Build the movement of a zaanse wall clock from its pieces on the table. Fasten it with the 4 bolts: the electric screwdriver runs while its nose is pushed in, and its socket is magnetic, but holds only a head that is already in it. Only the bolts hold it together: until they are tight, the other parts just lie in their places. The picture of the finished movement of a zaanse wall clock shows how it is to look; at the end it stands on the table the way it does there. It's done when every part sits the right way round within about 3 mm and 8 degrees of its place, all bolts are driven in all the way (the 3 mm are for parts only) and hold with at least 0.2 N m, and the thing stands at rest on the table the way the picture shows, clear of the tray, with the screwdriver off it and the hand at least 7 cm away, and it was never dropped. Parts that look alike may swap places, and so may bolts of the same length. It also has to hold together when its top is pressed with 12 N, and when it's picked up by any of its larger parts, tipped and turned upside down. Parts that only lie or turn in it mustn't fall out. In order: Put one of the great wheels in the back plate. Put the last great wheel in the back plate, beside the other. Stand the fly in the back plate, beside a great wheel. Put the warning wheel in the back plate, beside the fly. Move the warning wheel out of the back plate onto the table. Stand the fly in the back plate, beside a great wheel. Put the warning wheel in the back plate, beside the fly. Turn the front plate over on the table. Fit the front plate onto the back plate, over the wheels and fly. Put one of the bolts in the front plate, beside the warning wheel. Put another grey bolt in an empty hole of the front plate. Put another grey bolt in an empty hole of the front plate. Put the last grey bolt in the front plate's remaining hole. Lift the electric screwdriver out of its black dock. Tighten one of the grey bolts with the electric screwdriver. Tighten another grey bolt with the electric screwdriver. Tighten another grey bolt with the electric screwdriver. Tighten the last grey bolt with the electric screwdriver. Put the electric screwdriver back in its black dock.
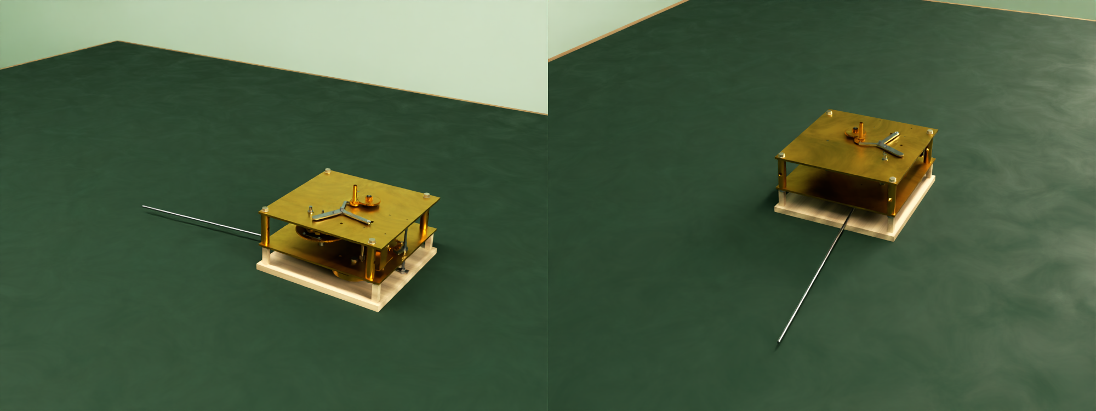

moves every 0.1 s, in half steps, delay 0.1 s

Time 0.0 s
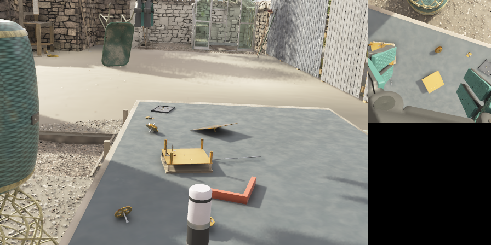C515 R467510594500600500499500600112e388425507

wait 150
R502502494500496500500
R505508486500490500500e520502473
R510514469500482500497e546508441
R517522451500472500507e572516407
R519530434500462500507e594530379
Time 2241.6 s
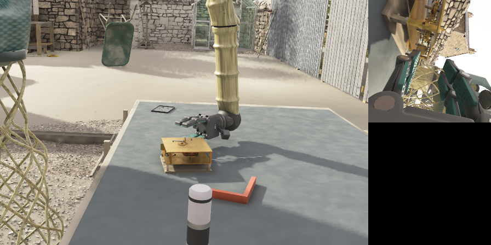C515 R504588556432503427497400499044e520469587

R505498493500512500500
R503498494500512500496
R503500492500512500500
R501500492500510500500
R495498492
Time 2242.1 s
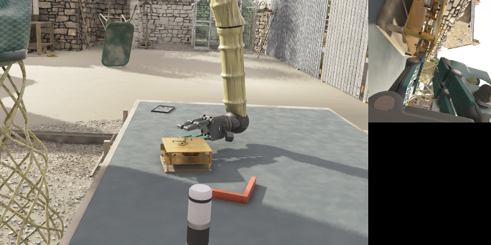C515 R506588554424503435497400499024e522470580

R491498493
R491498493
R489498493
R489500491
R489500491e503502490
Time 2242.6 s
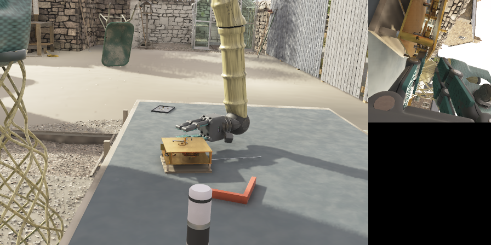C515 R504588552423503437497400500024e523469578

R489498493
R487498493
R489498493
R491498495
R494500497
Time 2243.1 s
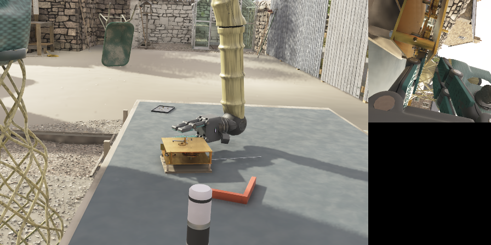C515 R501588550423502437497400500024e523468576

R496500496
R496498498
hold
R498498498
R498500498
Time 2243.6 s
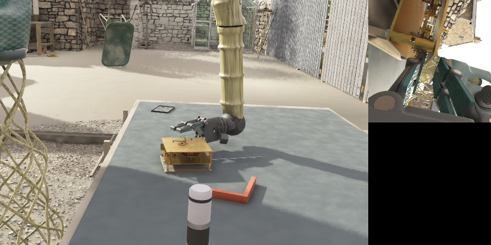C515 R500588549423502437497400500024e523468576

R496500498
hold
hold
hold
hold
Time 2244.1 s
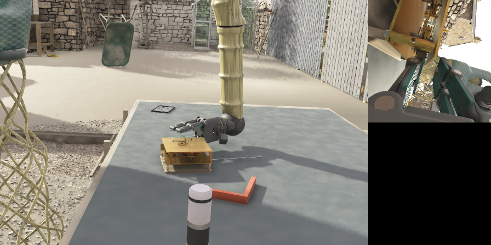C515 R500588549423502437497400500024e523468576

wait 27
R498498500
R496498498
hold
hold
R496498500
hold
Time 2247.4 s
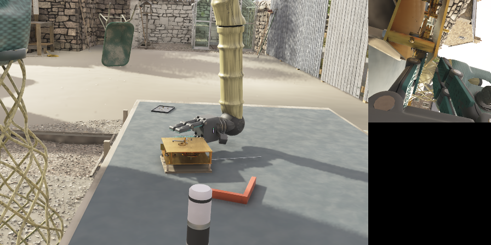C515 R499588549423503437497400500024e524468576

hold
hold
hold
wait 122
R500500500
R500500502
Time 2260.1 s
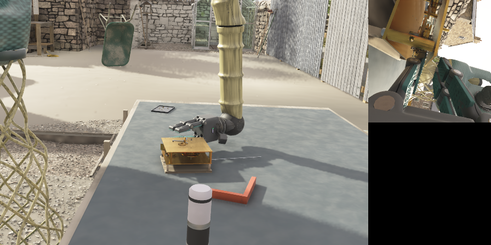C515 R499588549423502437497400500024e524468576

R502498504
R505498506
R507498507
R509500509
R513500511
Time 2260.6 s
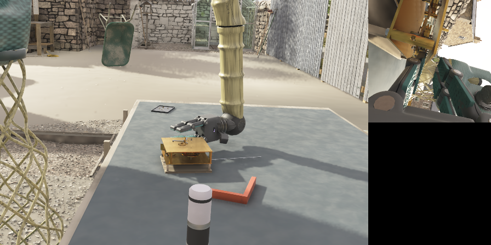C515 R501588550423502437497400500024e523468577

R513498513
R513498513
R511500513
R507500509500498500500
R503500508500494500500
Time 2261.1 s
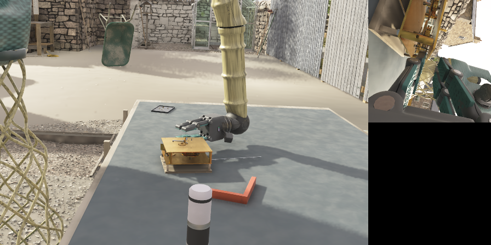C515 R504588553423502437497400500024e523469578

R497500506500490500500
R493500507502488498500
R490500505502486498500
R488500505500486500500
R490502503500486500500
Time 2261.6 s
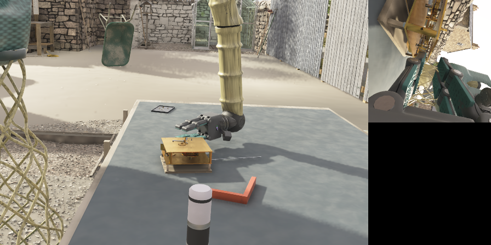C515 R504588555429504430497400498024e521469583

R490502503500486500500
R488500503500486500500
R488500505500486500500
R490502505498486500500
R490502503498488500500
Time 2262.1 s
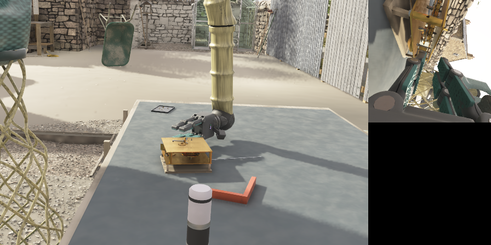C515 R501589556439503421497400498024e519468590

R490500503498490500500
R492500503498492502500
R494500503500494502500
R496500502500496500500
hold
